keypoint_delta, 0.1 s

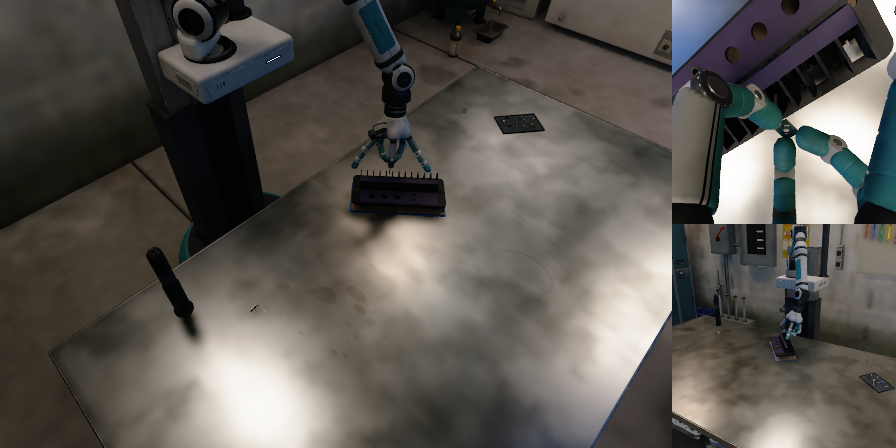R 149 876 970, -2 95 -30, 9 30 95, 18, tips 0 -16 132, 103 -34 137, 10 14 132, -10 14 132, -105 -34 136. Base. Camera 973, -1 76 65, 100 1 0

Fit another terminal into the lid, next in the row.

R502516508500502511497494482t500502498i500500500m498497498r502499499l497499498 B500500500
